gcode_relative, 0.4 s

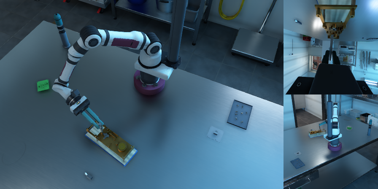R 403 -54 140, 25 92 -30, -96 27 4, 11. Camera 804 348 1128, -52 -25 -82, -44 90 0

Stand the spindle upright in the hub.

G91 G1 X-3.7 Y12.3 Z-15.1 A3.3 B-2.7 C1.7 S0.0
